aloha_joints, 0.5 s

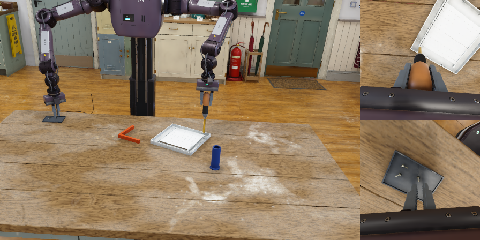R joints 30 71 -84 85 -36 -12 58, 296 -439 36, 0 0 -100, -62 78 0, 10. L joints 93 72 -125 97 -57 -3 -66, 405 415 204, 0 0 -100, 0 -100 0, 35. Torso joints 907. Base. Camera 2054 354 862, -91 -4 -42, -6 100 4
[1.619, 1.265, -2.180, 1.702, -0.999, -0.056, -1.156, 0.32, 0.525, 1.240, -1.473, 1.476, -0.630, -0.207, 1.010, 0.09, 0.907, 0.000, 0.000, 0.000]

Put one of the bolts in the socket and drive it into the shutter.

[1.610, 1.259, -2.181, 1.696, -0.990, -0.056, -1.156, 0.23, 0.525, 1.240, -1.473, 1.475, -0.630, -0.207, 1.009, 0.09, 0.907, 0.000, 0.000, 0.000]
